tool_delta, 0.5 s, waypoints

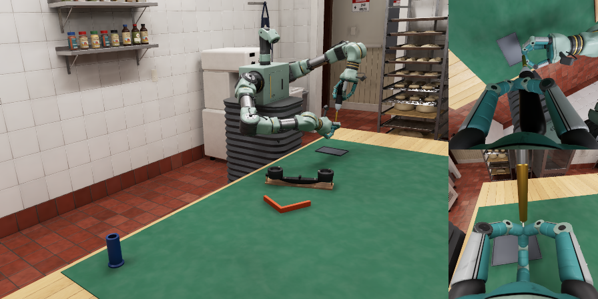R 544 538 1988, 71 34 61, 43 48 -77, 0, tips 0 -8 132, 7 4 132, -6 4 131. L 587 385 1999, -27 96 -12, -48 -24 -84, 31, tips 0 -10 136, -7 -18 142, -41 3 143. Base. Camera 671, -1 30 95, 100 5 0

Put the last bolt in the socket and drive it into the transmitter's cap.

R500500500t500503498i497497497m503498498 L500498498499501489486t500492493i480533473m544498484 B500500500
